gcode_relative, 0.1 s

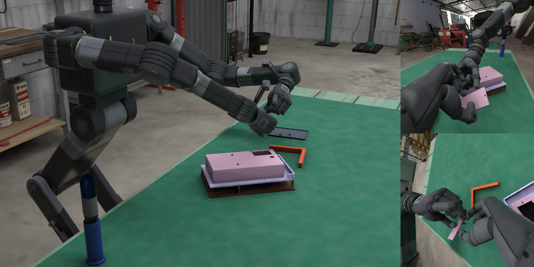R 495 204 164, -51 84 -20, 74 32 -59, 14, tips 15 26 124, 15 68 125, 6 44 75, -10 40 66, -21 39 60. L 493 215 166, -34 -59 -73, -56 75 -34, 34, tips 15 -12 108, 16 -78 108, 6 -43 74, -10 -41 66, -21 -39 60. Base. Camera 1081 -1256 719, -46 81 -37, 87 49 -1

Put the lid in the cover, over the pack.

T1 G91 G1 X-2.5 Y-1.1 Z-1.2 A-0.1 B0.0 C-1.7 S30.0
T2 G91 G1 X0.0 Y0.0 Z0.0 A0.0 B0.0 C0.0 S32.8
